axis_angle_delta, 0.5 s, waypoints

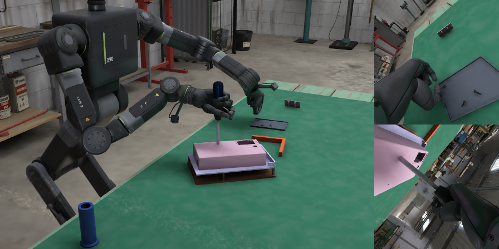R 525 -20 210, 86 -50 -12, 48 86 -15, 0, tips 16 48 122, 23 58 124, 6 52 124, -10 37 75, -23 36 73. L 439 492 36, -1 9 -100, 12 -99 -9, 2, tips 18 -35 106, 18 -60 108, 7 -43 74, -10 -40 66, -21 -39 59. Base. Camera 1086 -1271 719, -46 81 -37, 87 49 -1

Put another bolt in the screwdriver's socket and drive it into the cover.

right position: 0.0 0.0 -0.5; rotation: -0.80 0.56 0.22 0.2; gripper: 0.0; thumb: 0.0 0.9 -0.4; index: -0.1 -0.4 -0.1; middle: 0.0 -0.5 -0.2; ring: 0.0 0.4 -0.9; little: 0.1 0.3 -1.3
left position: 0.0 0.0 -0.1; rotation: -0.78 0.32 -0.55 0.9; gripper: 0.2; thumb: 0.0 0.0 0.0; index: 0.0 -0.1 0.0; middle: 0.0 0.0 -0.1; ring: 0.0 0.0 0.0; little: 0.0 0.0 0.0
base: 0.0 -0.1 0.0
